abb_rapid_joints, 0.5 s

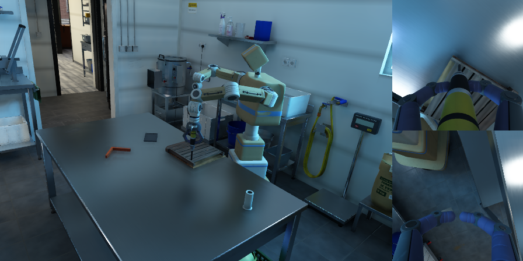R joints 101 45 -107 99 -79 5 138, 400 -333 122, 1 0 -100, 100 9 1, 6, tips 0 -12 130, 0 11 130. L joints 107 21 -135 51 -70 35 -82, 510 370 155, -2 3 -100, 92 -38 -3, 23, tips 0 22 130, 0 -18 130. Torso joints 483. Base. Camera 769 1984 894, -15 -92 -37, -99 14 7
T_ROB_R: MoveAbsJ [100.9,45.1,-106.8,99.2,-78.6,4.6,138.3], vmax, fine, tool0;
T_ROB_R: g_MoveTo 5.8;
T_ROB_R: Set_thumb [0.0,-11.6,129.5];
T_ROB_R: Set_index [0.0,10.8,130.3];
T_ROB_L: MoveAbsJ [107.5,20.8,-134.7,50.8,-69.7,34.7,-82.5], vmax, fine, tool0;
T_ROB_L: g_MoveTo 23.3;
T_ROB_L: Set_thumb [0.0,21.5,129.6];
T_ROB_L: Set_index [0.0,-18.4,129.8];
Set_torso [482.8];
Set_base [0.0,0.0,0.0];

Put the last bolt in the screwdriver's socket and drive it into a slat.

T_ROB_R: MoveAbsJ [100.9,45.0,-106.8,99.1,-78.6,4.6,138.2], vmax, fine, tool0;
T_ROB_R: g_MoveTo 5.9;
T_ROB_R: Set_thumb [0.0,-11.8,129.6];
T_ROB_R: Set_index [0.0,10.7,130.4];
T_ROB_L: MoveAbsJ [106.8,20.7,-134.8,50.5,-69.2,34.5,-82.4], vmax, fine, tool0;
T_ROB_L: g_MoveTo 8.7;
T_ROB_L: Set_thumb [0.0,2.3,118.3];
T_ROB_L: Set_index [0.0,10.4,109.1];
Set_base [-0.1,0.2,0.0];
